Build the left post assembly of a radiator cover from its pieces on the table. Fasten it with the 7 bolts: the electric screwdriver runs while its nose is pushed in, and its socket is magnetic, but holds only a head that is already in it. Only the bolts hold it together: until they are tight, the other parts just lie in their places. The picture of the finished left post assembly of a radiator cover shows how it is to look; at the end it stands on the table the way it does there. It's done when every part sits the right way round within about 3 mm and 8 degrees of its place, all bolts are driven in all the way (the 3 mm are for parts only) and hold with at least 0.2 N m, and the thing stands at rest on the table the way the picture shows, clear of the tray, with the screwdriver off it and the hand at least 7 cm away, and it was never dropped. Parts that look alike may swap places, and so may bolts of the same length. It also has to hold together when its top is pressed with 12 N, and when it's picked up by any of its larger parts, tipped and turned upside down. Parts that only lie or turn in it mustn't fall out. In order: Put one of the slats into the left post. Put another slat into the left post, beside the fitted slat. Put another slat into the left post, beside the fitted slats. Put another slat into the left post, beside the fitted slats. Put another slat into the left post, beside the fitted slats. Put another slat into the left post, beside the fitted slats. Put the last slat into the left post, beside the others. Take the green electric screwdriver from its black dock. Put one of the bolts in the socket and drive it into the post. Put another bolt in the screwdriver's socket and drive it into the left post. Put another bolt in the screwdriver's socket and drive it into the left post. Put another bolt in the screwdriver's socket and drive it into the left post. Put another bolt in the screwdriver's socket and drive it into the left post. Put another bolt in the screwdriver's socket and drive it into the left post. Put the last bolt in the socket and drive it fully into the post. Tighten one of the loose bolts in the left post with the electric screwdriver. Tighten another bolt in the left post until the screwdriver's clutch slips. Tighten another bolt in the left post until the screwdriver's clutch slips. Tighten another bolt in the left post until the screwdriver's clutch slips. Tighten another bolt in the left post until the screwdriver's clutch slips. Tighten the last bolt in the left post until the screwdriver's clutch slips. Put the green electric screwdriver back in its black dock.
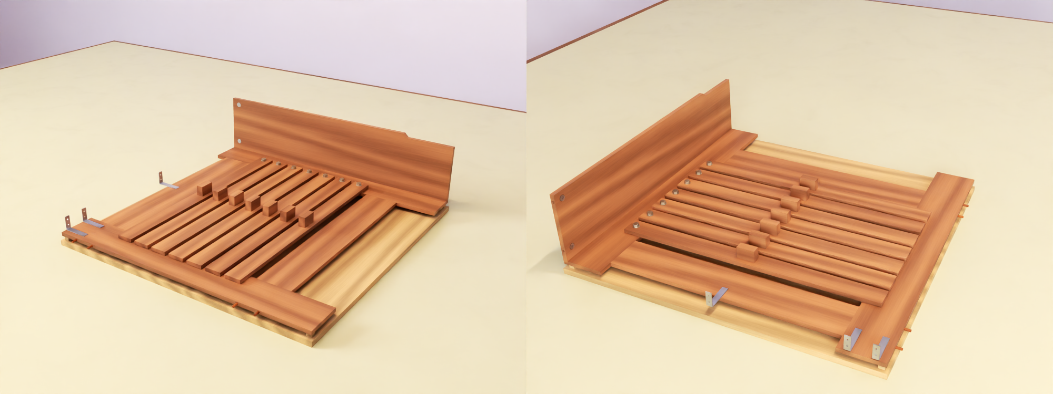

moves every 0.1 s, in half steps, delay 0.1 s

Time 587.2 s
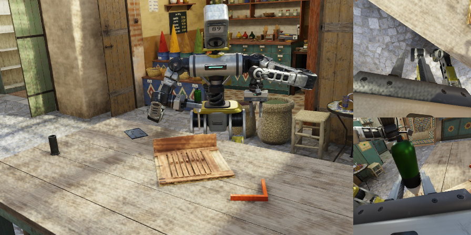C517 R524612647598517488487500401036e462641715 L591634656500600498405501532032e658595675

R488500505500504500500 L490500497500504500500 B500500481
R472500508500508500500 L475500490500508500500 B500500466
R463498513500510500500 L465500487500510500500 B500500453
R464498516500512500500 L463500490500510500500 B500500442
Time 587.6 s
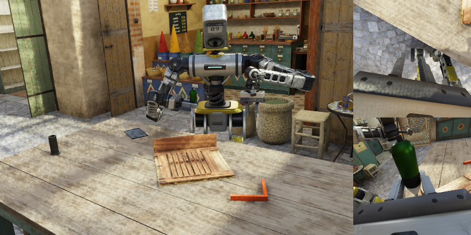C517 R516612650596517479479500402036e459641722 L583634653500600499409500540032e652596667

R468498517500510500500e497504533 L467498493500510500500 B500500435
R475500515500508498500 L473498495500510500500 B500500430
R482500511 L481500499 B500500429
R492498507500502500500 L489500499498502501500 B500500431
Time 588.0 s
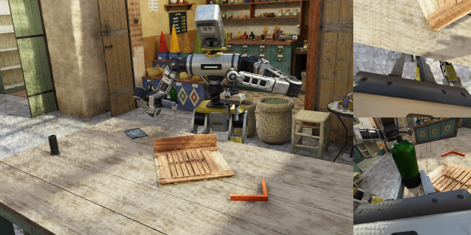C517 R489612665586517451450500413036e456641754 L554633648500600499425500566032e620597641

R501498502 L500500500 B500500436
R508500494500498500500 L509500500500498500500 B500500444
R513500487500494500500 L517500498500496500500 B500500454
R518498479500492500500 L528500496500492500500 B500500467
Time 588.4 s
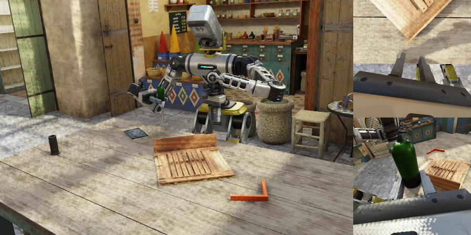C517 R475612678575517437436500424036e459641770 L536633649500600499438501579032e603597631

R524498474500490500500 L535500495500490500500 B500500482
R528498470500490500500 L539500494500488500500
R528498470500490500500 L536500493500488500500
R519498478500492500500 L527500497501492502500
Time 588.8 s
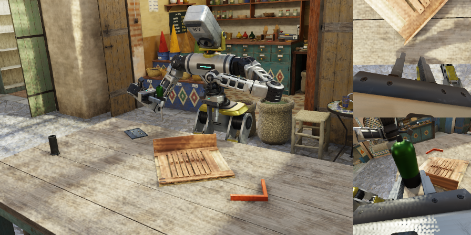C517 R477612677576517438437501422036e459641767 L538633649500600498437501577032e606596631

R508500490 L513500499
R503500498 L506500498
R502498499 L503500501
hold
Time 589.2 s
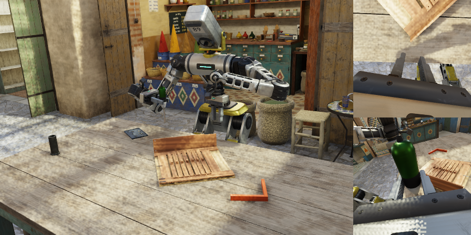C517 R480612674579517441440501420036e459641763 L542634648499600499434500575032e611595632

hold
hold
hold
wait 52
L499496503501492502500
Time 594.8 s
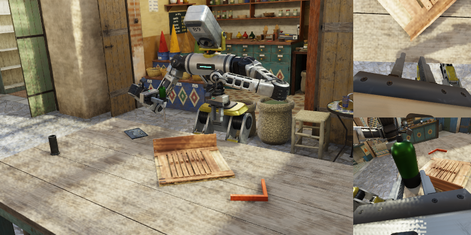C517 R480612673579517441440501420036e459641763 L542634648499600499434500575032e611595632

L497482514505470504500
L494468523508448509500
L490458528509438511500
L489452526508434512500
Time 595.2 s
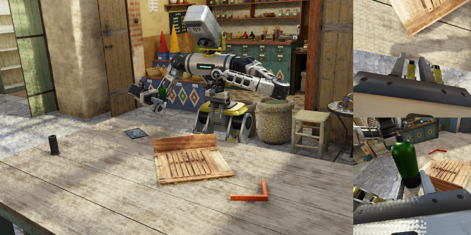C517 R480612673579517441440501420036e459641763 L541629652494600502416494554032e611595632

L489452526507434515500
L490454525507434515500
L489454524504434514500
L486452523501434513500
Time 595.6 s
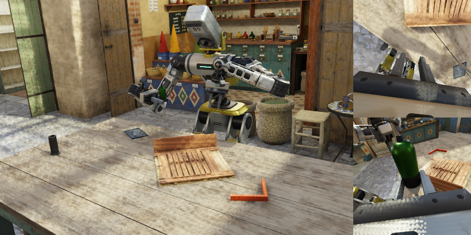C517 R480612673579517441440501420036e459641763 L539618658482598501402482506032e611592631

L482454524500432514500e474458489
Re500500500 L476458522498432516500e460446486
L468462521497434514500e445438485
Re496506498 L457464518498440511506e430424491
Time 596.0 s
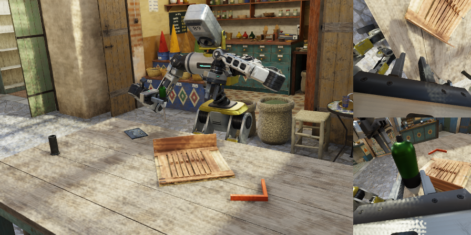C517 R480612673579517441440501420036e460640764 L533607663473595486417469453032e600580628

L443460518501454502500e416412499
L432460520506470491505e406422509
L418460520510482486500e407426517
L411468521513488487505e409442525
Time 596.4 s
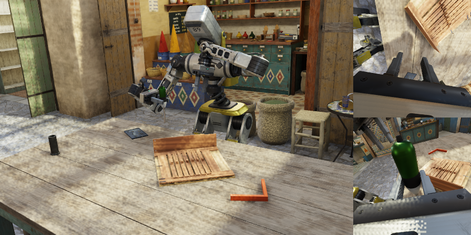C517 R480612673579517441440501420036e459641763 L520599667479596482430472434043e585566628

L407474522511492488500
L405478523510492489504
L405482523510492489500e410478541
L408480524511492491504e423464550
